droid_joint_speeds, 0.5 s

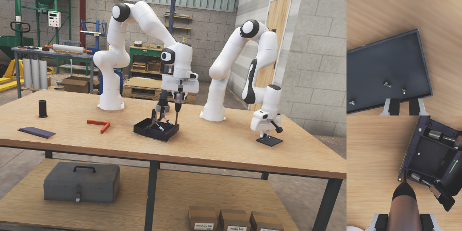R joints 46 14 6 119 -3 46 54, 425 94 212, 2 0 -100, -2 -100 0, 37. L joints -66 22 24 148 -36 15 -162, 407 604 39, 0 0 -100, 46 -89 0, 11. Camera 1781 46 527, -95 2 -30, -1 99 10

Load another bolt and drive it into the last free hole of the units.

[0.00, 0.00, 0.00, 0.00, 0.00, 0.00, 0.00, 0.66, 0.07, 0.09, -0.09, -0.04, -0.13, -0.05, 0.00, 0.86]
